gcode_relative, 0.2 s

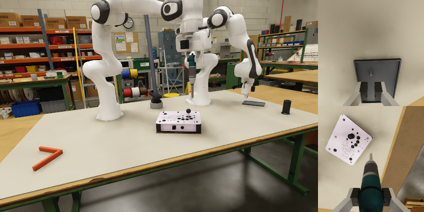R 551 14 1137, -1 1 -100, 98 17 0, 34. L 232 654 816, 0 0 -100, -57 82 0, 11. Camera 1278 -383 1172, -91 29 -29, 32 95 -5

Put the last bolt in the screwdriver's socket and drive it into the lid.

T1 G91 G1 X5.9 Y7.1 Z0.0 A0.0 B0.0 C0.0 S0.0
